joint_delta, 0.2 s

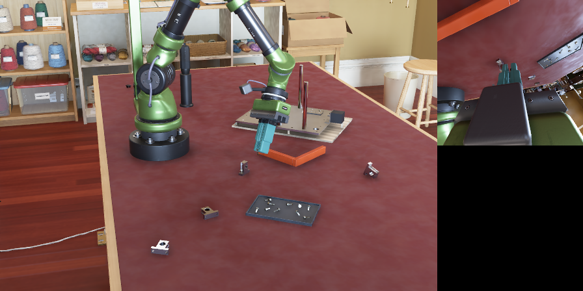R joints 28 21 5 124 -54 61 -36, 237 -213 65, -33 -35 -88, 44 -88 19, 6. Camera -162 -1522 617, 20 91 -37, 98 -22 -1

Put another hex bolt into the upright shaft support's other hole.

R513513528526497486418498
